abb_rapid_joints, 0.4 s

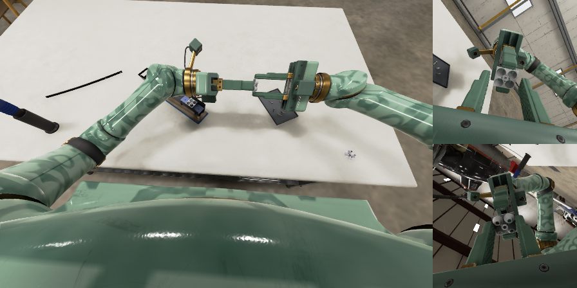R joints 64 60 -72 113 -26 45 21, 440 -85 200, 0 100 0, -71 0 -71, 30. L joints 42 27 -45 111 119 -48 0, 440 -56 199, 1 -100 1, -71 0 71, 42. Torso joints 237. Base. Camera 166 4 484, 36 2 -93, 7 -100 0
T_ROB_R: MoveAbsJ [64.2,60.3,-72.5,113.3,-26.0,45.4,21.3], vmax, fine, tool0;
T_ROB_R: g_MoveTo 29.8;
T_ROB_L: MoveAbsJ [42.3,26.6,-44.7,111.5,118.9,-47.6,0.1], vmax, fine, tool0;
T_ROB_L: g_MoveTo 41.5;
Set_torso [236.6];
Set_base [0.0,0.0,0.0];

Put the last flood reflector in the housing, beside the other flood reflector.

T_ROB_R: g_MoveTo 24.6;
T_ROB_L: MoveAbsJ [42.7,25.7,-45.4,111.0,117.8,-47.0,0.6], vmax, fine, tool0;
